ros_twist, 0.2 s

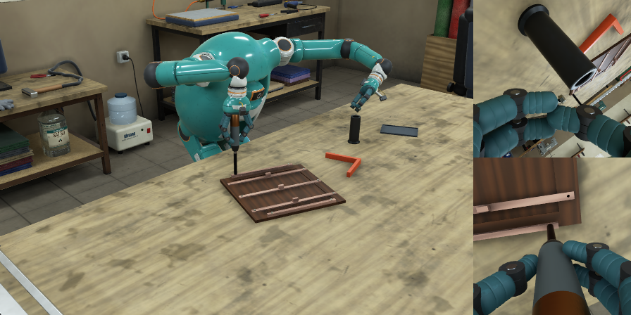R 482 -422 154, -1 -4 -100, -45 -89 4, 20, tips 0 -18 144, 12 17 146, -12 20 146. L 539 193 121, 5 -83 -55, 71 -36 60, 0, tips 0 5 129, 12 -4 130, -12 -4 131. Base. Camera 1660 -1545 813, -66 63 -41, 69 72 -1

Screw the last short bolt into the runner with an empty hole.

right_twist: {linear: {x: 0.000, y: 0.000, z: 0.000}, angular: {x: 0.00, y: 0.00, z: 0.00}}
right_gripper: {position: 0.005}
right_thumb: {thumb_x: 0.000, thumb_y: 0.000, thumb_z: 0.000}
right_index: {index_x: 0.000, index_y: 0.000, index_z: 0.000}
right_middle: {middle_x: 0.000, middle_y: 0.000, middle_z: 0.000}
left_twist: {linear: {x: -0.058, y: -0.084, z: 0.001}, angular: {x: -0.33, y: -0.99, z: -0.65}}
left_gripper: {position: 0.000}
left_thumb: {thumb_x: 0.000, thumb_y: 0.000, thumb_z: 0.000}
left_index: {index_x: 0.000, index_y: 0.000, index_z: 0.000}
left_middle: {middle_x: 0.000, middle_y: 0.000, middle_z: 0.000}
cmd_vel: {linear: {x: 0.000, y: 0.000}, angular: {z: 0.00}}
